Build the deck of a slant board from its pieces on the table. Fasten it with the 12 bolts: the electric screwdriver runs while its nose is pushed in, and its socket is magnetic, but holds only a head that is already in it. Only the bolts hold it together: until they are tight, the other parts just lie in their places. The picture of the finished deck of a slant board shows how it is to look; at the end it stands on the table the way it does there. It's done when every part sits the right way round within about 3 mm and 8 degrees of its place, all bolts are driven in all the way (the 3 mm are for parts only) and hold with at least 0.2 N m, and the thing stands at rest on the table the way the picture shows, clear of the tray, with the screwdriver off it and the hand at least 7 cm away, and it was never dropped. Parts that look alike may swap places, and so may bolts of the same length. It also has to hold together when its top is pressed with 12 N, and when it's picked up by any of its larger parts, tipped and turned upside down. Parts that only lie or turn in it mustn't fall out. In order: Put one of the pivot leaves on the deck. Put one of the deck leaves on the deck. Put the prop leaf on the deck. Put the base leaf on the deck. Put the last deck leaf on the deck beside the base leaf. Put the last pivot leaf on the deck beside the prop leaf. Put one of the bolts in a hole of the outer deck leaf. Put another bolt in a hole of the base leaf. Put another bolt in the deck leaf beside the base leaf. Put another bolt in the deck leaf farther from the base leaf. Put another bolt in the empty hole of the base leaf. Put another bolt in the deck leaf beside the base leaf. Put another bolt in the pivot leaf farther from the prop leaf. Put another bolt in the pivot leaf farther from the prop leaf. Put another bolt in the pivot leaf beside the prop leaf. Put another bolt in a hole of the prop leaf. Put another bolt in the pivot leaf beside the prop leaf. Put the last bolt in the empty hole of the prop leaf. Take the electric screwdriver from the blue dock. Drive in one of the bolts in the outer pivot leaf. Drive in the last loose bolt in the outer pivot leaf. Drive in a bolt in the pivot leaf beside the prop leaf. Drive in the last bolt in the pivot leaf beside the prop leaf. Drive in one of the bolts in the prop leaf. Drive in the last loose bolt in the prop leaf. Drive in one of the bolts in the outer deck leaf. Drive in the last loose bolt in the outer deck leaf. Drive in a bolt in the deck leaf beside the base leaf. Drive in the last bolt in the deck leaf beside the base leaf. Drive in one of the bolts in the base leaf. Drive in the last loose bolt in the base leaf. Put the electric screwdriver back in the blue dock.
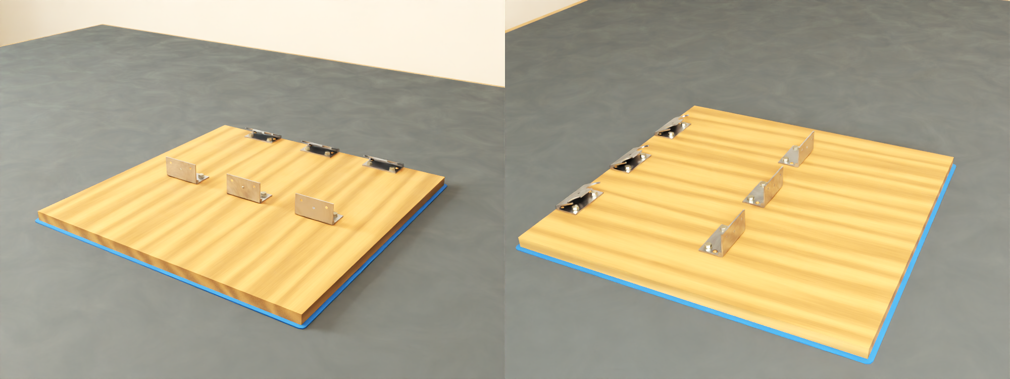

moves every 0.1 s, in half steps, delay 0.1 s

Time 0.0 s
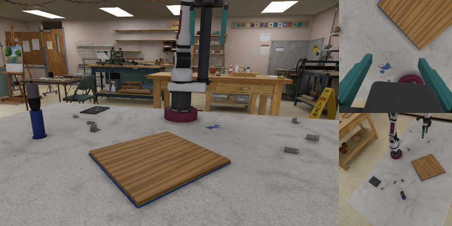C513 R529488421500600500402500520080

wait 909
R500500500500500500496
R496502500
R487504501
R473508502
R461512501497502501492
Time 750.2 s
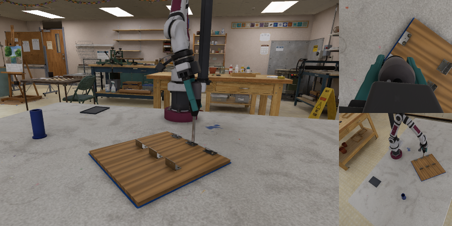C513 R524537413530595488463500407038

R499504502
R497504501
R500504500
R500504500
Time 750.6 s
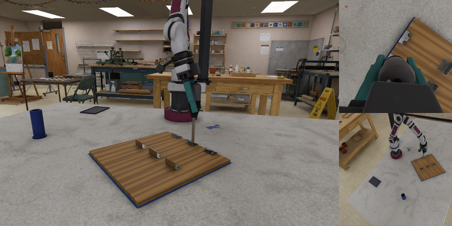C513 R524539413530595488463500407038

hold
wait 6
R500500500
hold
hold
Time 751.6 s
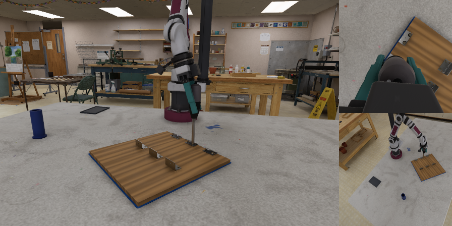C513 R524539413530595488463500407038

R502498501
R503498499
R503498499
hold
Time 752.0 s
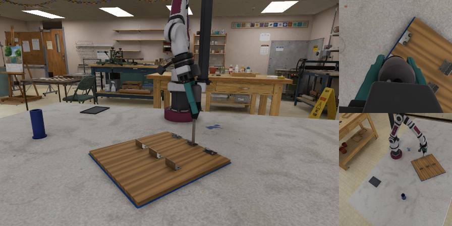C513 R524539413530595488463500407038

hold
hold
hold
R499496502
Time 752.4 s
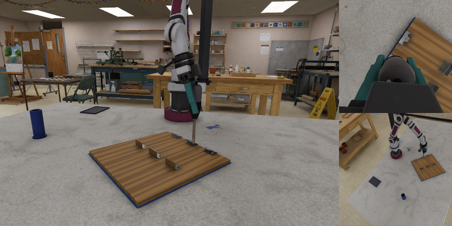C513 R524539413530595488463500407038

R497496501
R496500500
hold
R500500500
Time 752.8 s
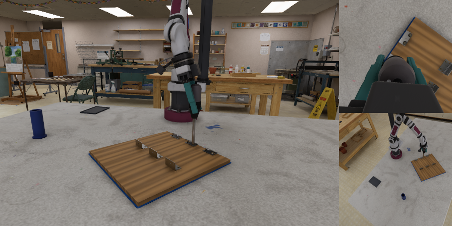C513 R524539413530594488463500407038

R503500499
hold
R502500501
hold
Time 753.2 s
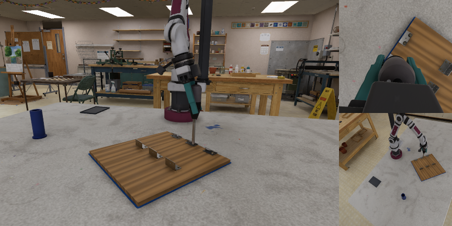C513 R524539413530595488463500407038

R500498500
R500496500
hold
R500496500
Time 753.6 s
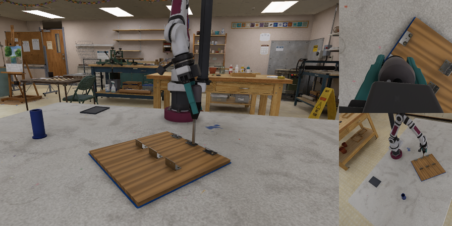C513 R524539413530595488463500407038

R497496501
hold
R498500499
R500502500
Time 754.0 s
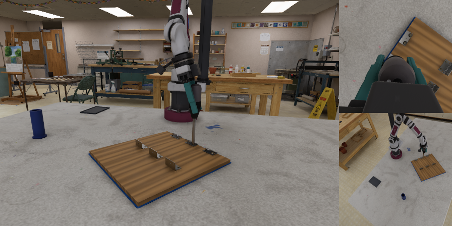C513 R524539414530595488463500407038

R500502500
hold
R500502500
hold
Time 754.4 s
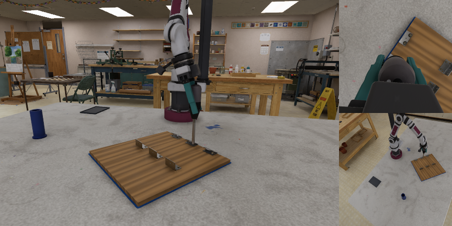C513 R524539413530594488463500407038

hold
hold
hold
hold
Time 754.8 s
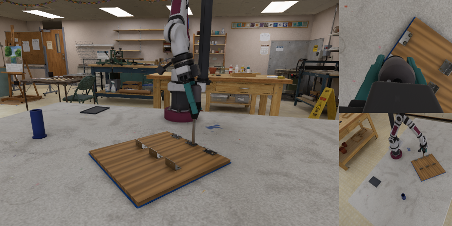C513 R524539413530594488463500407038

R500500500
R500496500
R500492500
R500488500
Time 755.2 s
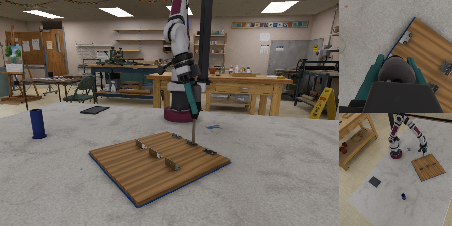C513 R524539414530595488463500407038

R500488500
R500488500
R500488500
R500488500
